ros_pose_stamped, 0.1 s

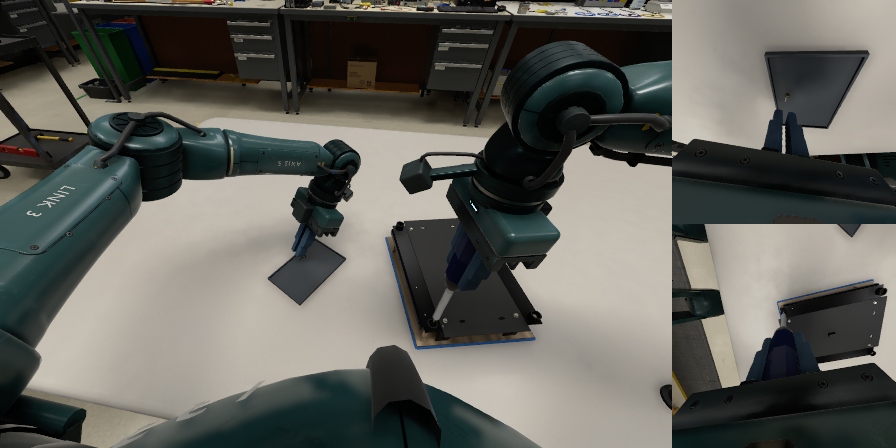R 340 -108 975, 0 0 -100, 97 25 0, 29. L 472 157 802, -35 35 -87, -71 -70 0, 6. Base. Head 10 45. Camera 109 14 1261, 70 12 -71, 17 -98 0
right_pose: {position: {x: 0.3397, y: -0.1076, z: 0.9746}, orientation: {x: 0.611, y: 0.792, z: -0.002, w: 0.001}}
right_gripper: {position: 0.0287}
left_pose: {position: {x: 0.4723, y: 0.1573, z: 0.8025}, orientation: {x: -0.892, y: 0.372, z: 0.237, w: 0.099}}
left_gripper: {position: 0.0063}
base: {forward: 0.0000, left: 0.0000, turn_left: 0.000}
head: {pan: 0.174, tilt: 0.787}

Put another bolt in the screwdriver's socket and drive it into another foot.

right_pose: {position: {x: 0.3396, y: -0.1076, z: 0.9754}, orientation: {x: 0.611, y: 0.792, z: -0.002, w: 0.001}}
right_gripper: {position: 0.0002}
left_pose: {position: {x: 0.4721, y: 0.1574, z: 0.8026}, orientation: {x: -0.892, y: 0.372, z: 0.237, w: 0.099}}
left_gripper: {position: 0.0081}
base: {forward: -0.0001, left: -0.0001, turn_left: 0.000}
head: {pan: 0.173, tilt: 0.788}
